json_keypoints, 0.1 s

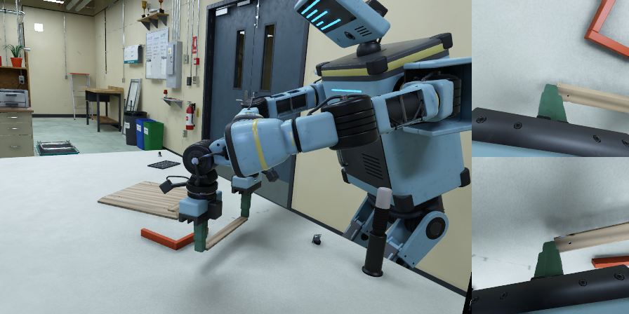R 466 61 52, 1 1 -100, 63 78 1, 0. L 624 257 56, -1 -1 -100, -62 -78 1, 0. Base. Camera 734 979 419, -24 -95 -20, -97 23 6
{"right": {"points": [465.3, 60.3, 172.1, 459.7, 53.2, 52.0, 472.2, 68.8, 52.2]}, "left": {"points": [625.9, 258.1, 176.1, 618.1, 249.4, 56.3, 630.5, 265.0, 56.0]}, "base": [0.0, 0.0, 0.000]}

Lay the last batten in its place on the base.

{"right": {"points": [467.9, 61.7, 174.5, 464.5, 57.4, 54.2, 477.2, 73.2, 55.0]}, "left": {"points": [623.7, 250.6, 174.7, 613.5, 239.6, 55.3, 626.1, 255.1, 54.4]}, "base": [3.9, -6.8, 0.002]}
